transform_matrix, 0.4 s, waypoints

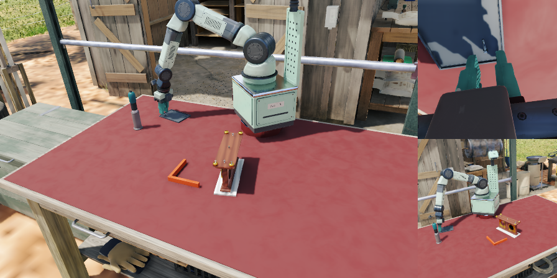R 416 -342 31, 11 -15 -98, 81 58 0, 23. Camera 602 1271 760, -22 -84 -50, -95 29 -7
matrix: -0.570 0.815 0.107 0.416 0.800 0.580 -0.155 -0.342 -0.188 -0.002 -0.982 0.031; gripper: 0.023

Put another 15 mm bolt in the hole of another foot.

matrix: -0.570 0.815 0.108 0.415 0.800 0.580 -0.155 -0.343 -0.189 -0.002 -0.982 0.017; gripper: 0.011
